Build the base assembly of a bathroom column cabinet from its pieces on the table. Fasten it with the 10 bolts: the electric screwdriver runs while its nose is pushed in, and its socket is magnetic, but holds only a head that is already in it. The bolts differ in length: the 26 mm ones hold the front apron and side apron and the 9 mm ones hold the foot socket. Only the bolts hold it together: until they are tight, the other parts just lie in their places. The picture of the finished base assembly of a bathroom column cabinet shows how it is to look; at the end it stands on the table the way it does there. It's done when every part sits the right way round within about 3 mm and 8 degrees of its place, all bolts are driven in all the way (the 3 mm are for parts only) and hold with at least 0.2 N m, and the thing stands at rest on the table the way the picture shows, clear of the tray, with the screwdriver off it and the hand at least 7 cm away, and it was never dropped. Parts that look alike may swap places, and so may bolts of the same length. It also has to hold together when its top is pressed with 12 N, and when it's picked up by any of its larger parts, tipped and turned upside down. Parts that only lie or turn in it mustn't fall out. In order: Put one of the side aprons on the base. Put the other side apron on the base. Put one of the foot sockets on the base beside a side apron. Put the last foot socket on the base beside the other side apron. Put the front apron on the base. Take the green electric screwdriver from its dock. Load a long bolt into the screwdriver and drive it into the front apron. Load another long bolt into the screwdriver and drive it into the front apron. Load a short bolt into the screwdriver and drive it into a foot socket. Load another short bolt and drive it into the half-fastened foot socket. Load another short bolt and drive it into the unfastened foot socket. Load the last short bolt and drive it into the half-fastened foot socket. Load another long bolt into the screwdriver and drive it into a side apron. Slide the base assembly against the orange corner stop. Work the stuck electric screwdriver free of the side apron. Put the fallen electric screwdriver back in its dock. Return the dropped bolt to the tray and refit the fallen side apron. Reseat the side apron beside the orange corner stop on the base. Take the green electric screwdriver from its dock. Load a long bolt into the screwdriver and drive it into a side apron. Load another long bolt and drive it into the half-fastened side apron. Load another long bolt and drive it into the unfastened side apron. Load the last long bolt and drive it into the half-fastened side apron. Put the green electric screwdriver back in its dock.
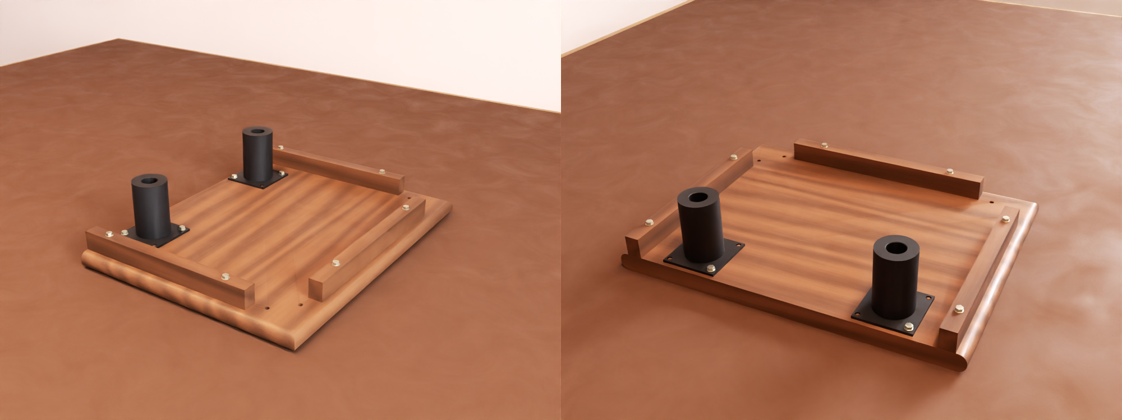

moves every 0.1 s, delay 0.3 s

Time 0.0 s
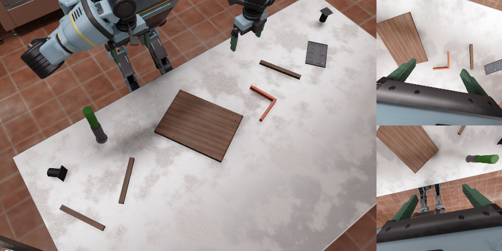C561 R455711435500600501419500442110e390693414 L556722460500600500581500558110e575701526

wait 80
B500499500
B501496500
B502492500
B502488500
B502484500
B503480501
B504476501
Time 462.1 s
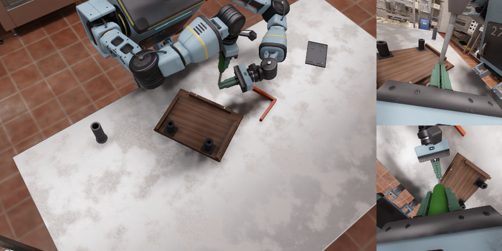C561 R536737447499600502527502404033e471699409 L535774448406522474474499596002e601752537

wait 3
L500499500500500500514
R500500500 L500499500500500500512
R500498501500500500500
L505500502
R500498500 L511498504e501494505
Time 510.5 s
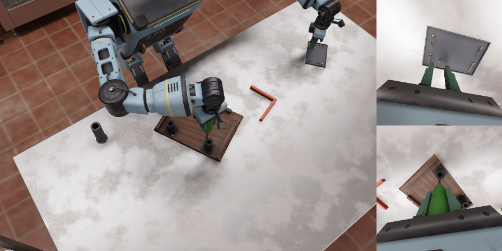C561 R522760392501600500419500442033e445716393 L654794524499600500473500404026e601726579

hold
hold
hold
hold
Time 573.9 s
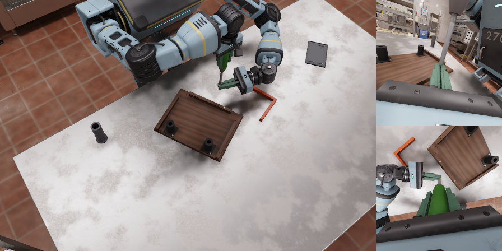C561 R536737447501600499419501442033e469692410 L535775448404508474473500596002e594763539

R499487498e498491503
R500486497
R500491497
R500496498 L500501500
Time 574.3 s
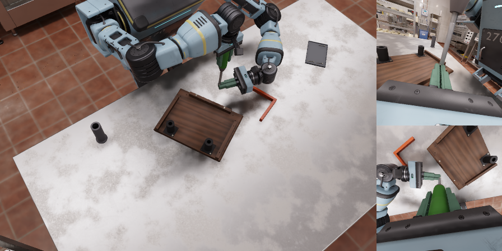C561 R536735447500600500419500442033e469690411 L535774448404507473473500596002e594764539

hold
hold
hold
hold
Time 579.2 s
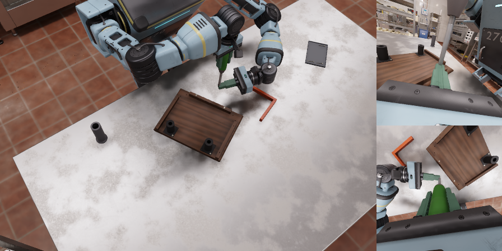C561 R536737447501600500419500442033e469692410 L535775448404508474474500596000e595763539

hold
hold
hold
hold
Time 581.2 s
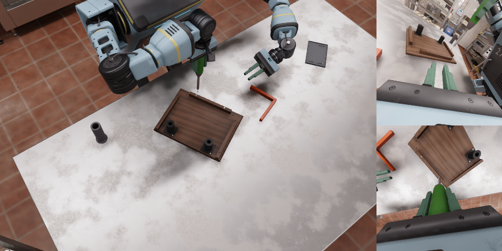C561 R508740443501600499419500442033e446693398 L571776464423527441436464567017e601744571

R471510497e474504495 L548507528520479500500
R483511499 L548509527520479499500
R493510499 L547508525520480499500
R499507500 L546509526520480500500
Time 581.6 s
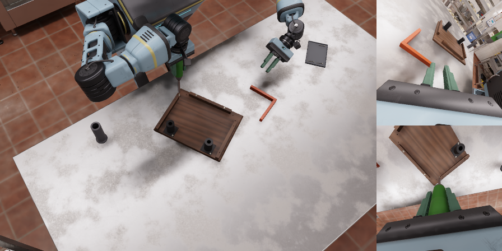C561 R491743441501600500419500442033e431696394 L592779476444546431420448530021e599730584

L548506527520480500500
L549505529520480500503
R500499500 L548505530520479499500
L547505529520479499505
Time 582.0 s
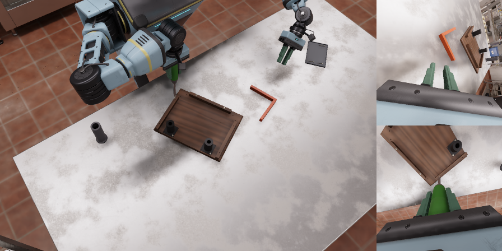C561 R489747441500600500419500442033e429697393 L613782488465567435417445488021e597723589

L546505529520479500500
L545506529520480500500
L545507530521480499500
L545506530521479499500
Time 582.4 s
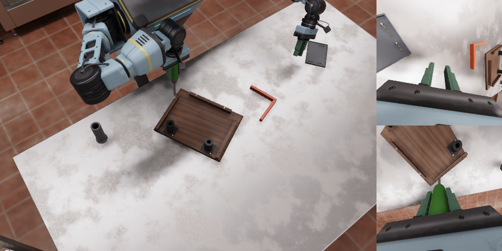C561 R489747441500600500419500442033e429697393 L634784501484585450428455447026e597722589

L545505530521479500500
L543504529520481500500e511510472
L540503529518482499500
L533504525515485499500
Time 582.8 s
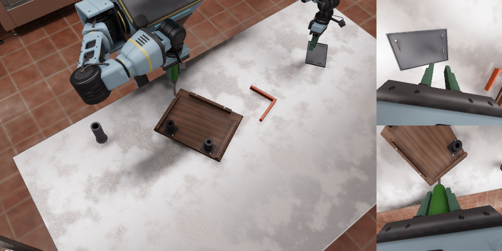C561 R489747441500600500419500442033e429697393 L654787515496597476450477416026e600727581

L519511518511490500500
L509515509506495500500
L503513503
L500508500501500499500
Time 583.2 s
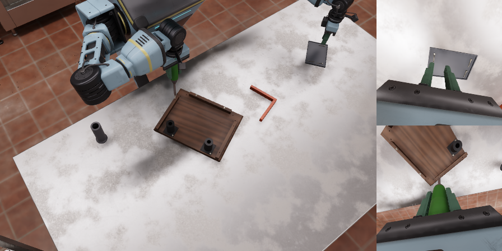C561 R490747441500600500419500442033e429698393 L668789526499600497471497404026e604730570

hold
hold
hold
hold
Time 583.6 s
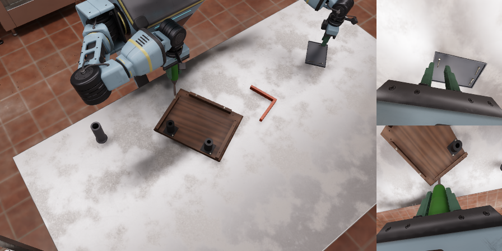C561 R489747441500600500419500442033e429698393 L669793527500600500472500404026e604731569

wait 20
R501501501
R502503502
R501503502
R500502501
R499503500
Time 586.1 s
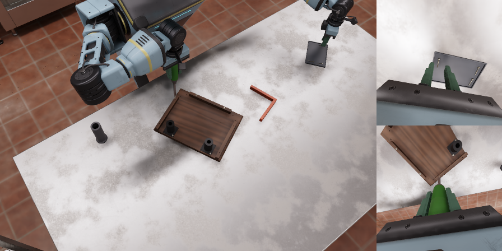C561 R490747441500600500418500442033e430698393 L669793527500600500472500404026e604731569

R499503500e499498500
R500503500
R500504500
R500504500
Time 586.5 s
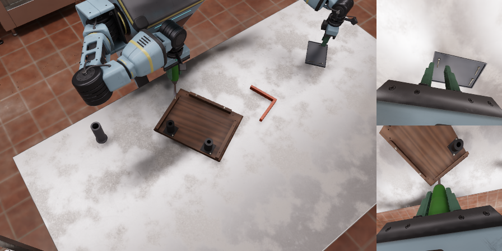C561 R490749441500600500419500442033e430699393 L669793527500600500472500404026e604730569

R500502499
R500504500
R500505501
R500505501
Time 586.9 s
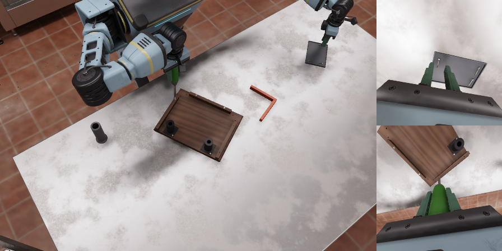C561 R490751441500600500418500442033e430699393 L669793527500600500472500404026e604730569

R501505500
R501504500
R500503500
R500502500
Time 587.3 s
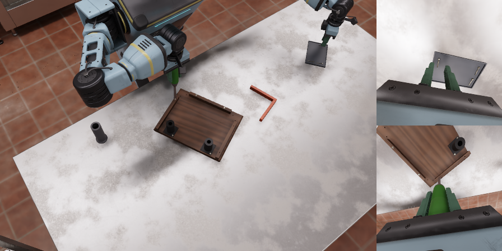C561 R490753441500600500419500442033e431701392 L669793527500600500472500404026e604730569

R500502500
R500499500
hold
hold
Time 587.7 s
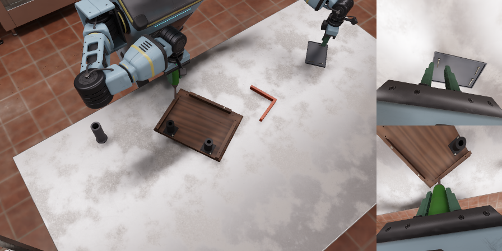C561 R490755441500600500418500442033e431702392 L669793527500600500472500404026e604730569

hold
hold
hold
hold
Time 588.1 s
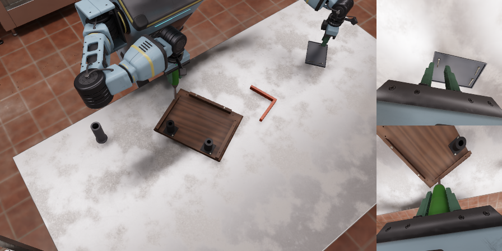C561 R490755441500600500419500442033e431702392 L669793527500600500472500404026e604730569

hold
hold
hold
hold
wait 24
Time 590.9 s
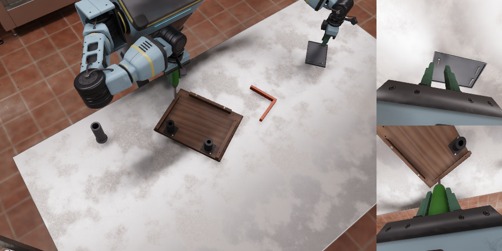C561 R490755441500600500419500442033e431702392 L669793527500600500472500404026e604730569

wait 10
R500500499
R500502499
R500504499
R500505499
hold
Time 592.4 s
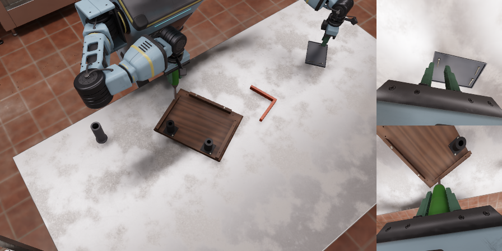C561 R490755441500600500418500442033e430702392 L669793527500600500472500404026e604730569

R499503499499500500500
hold
R500503499
R500504499
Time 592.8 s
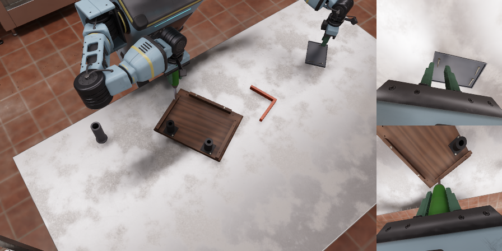C561 R490755441500600500418500442033e430702392 L669793527500600500472500404026e604730569

hold
hold
hold
hold
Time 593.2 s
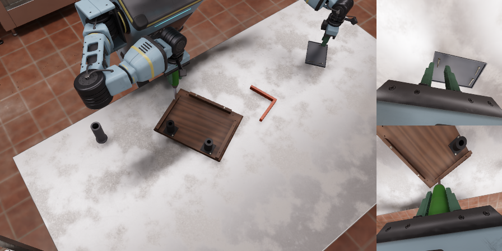C561 R490756441500600500418500442033e430703392 L669793527500600500472500404026e604730569

R500504499
hold
hold
hold
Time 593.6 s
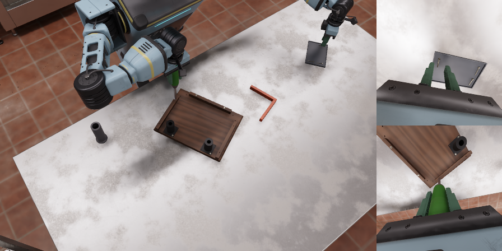C561 R490756441500600500418500442033e430703392 L669793527500600500472499404026e604730569

hold
hold
hold
hold
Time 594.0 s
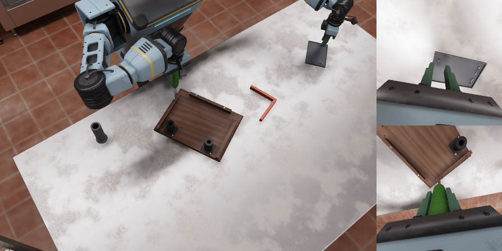C561 R490756441500600500418500442033e430703392 L669793527500600500472499404026e604730569

hold
hold
hold
hold
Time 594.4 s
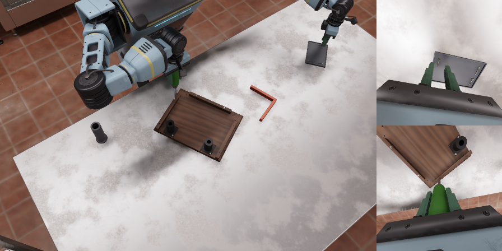C561 R490756441500600500418500442033e430703392 L669793527500600500472499404026e604730569

hold
hold
hold
hold
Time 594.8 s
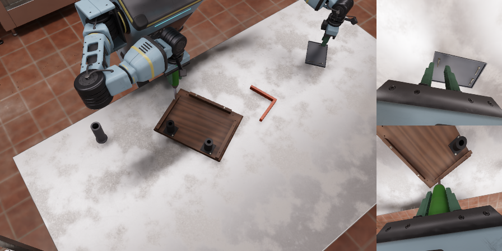C561 R490756441500600500418500442033e430703392 L669793527500600500472499404026e604730569

hold
hold
R499504499
hold
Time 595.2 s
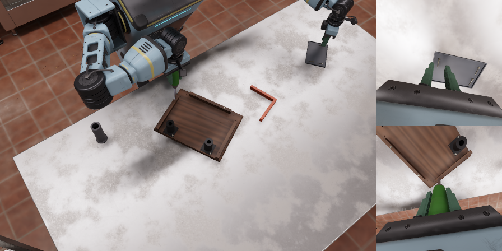C561 R490756441500600500418500442033e430703392 L669793527500600500472499404026e604730569

R499504498
R499504498
hold
hold
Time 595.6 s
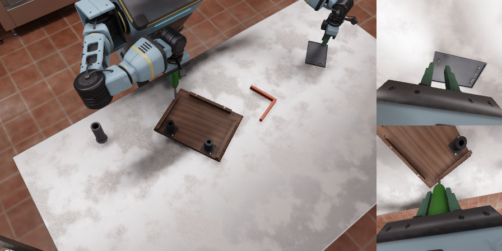C561 R490756441500600500419500442033e430703392 L669793527500600500472499404026e604730569

hold
hold
hold
hold
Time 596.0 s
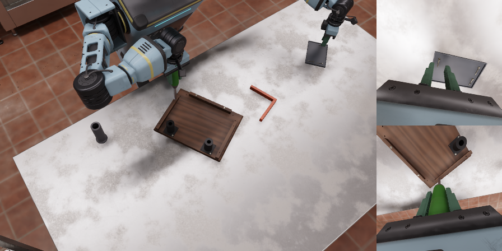C561 R490756441500600500418501442033e430703392 L669793527500600500472499404026e604730569

hold
hold
hold
hold
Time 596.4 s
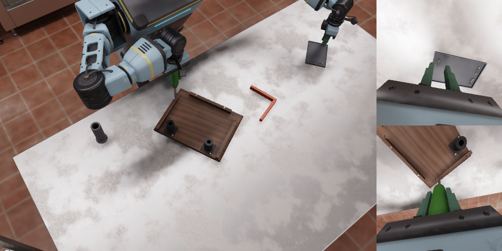C561 R490756441500600500418501442033e430703392 L669793527500600500472499404026e604730569

hold
Re508537496
hold
hold
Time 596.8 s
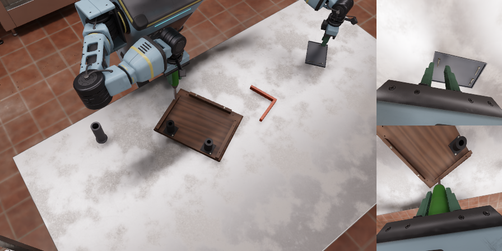C561 R490756441501600500418501442033e430703392 L669793527500600500472499404026e604730569

hold
hold
hold
hold
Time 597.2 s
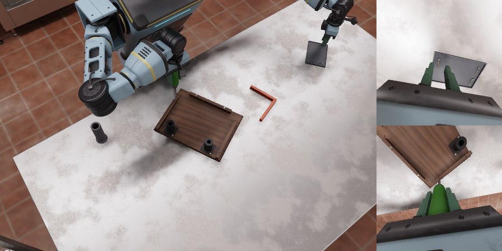C561 R490756441500600500419501442033e432712391 L669793527500600500472499404026e604730569

hold
hold
hold
hold
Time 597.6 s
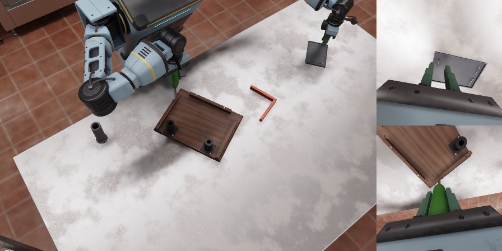C561 R490756441500600500419501442033e432712391 L669793527500600500472499404026e604730569

hold
hold
hold
hold
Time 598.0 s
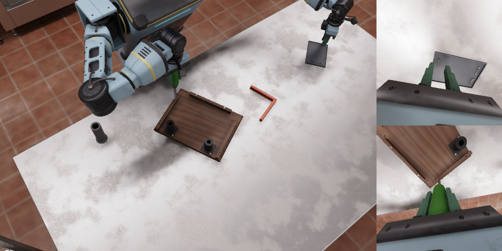C561 R490756441500600500419501442033e432712391 L669793527500600500472499404026e604730569

hold
hold
hold
hold
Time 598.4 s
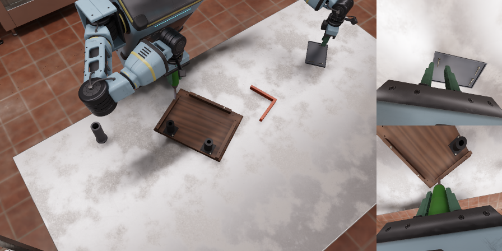C561 R490756441500600500419501442033e432712391 L669793527500600500472499404026e604730569

hold
R499505499
hold
R499504499
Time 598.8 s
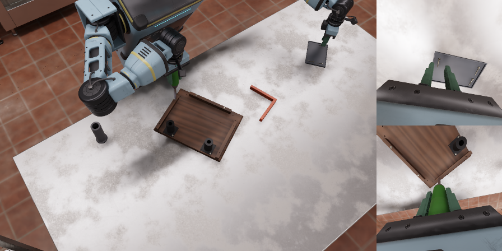C561 R490756441500600500419501442033e432712391 L669793527500600500472499404026e604730569

hold
hold
hold
hold
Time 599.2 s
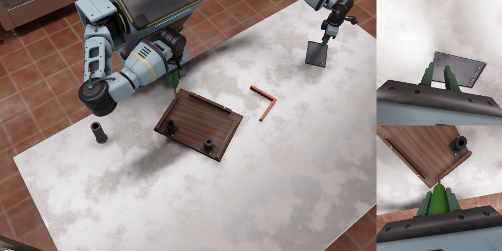C561 R490756441501600500419501442033e432712391 L669793527500600500472499404026e604730569

hold
hold
hold
hold
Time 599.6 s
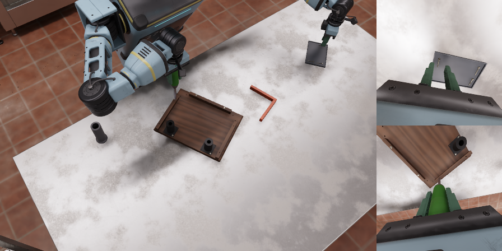C561 R490756441501600500419501442033e432712391 L669793527500600500472499404026e604730569

hold
R499505499
hold
R499504499
